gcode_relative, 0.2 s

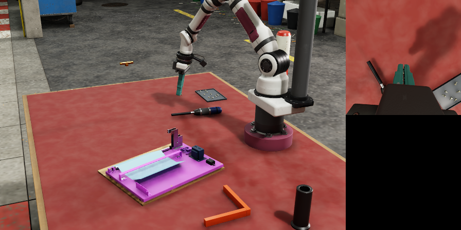R 186 -406 837, 12 -13 -98, -63 -77 2, 2. Camera 795 1218 1456, -31 -87 -38, -94 34 -2

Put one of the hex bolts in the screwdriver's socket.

G91 G1 X33.9 Y26.3 Z-4.9 A-1.8 B-0.2 C11.2 S0.0
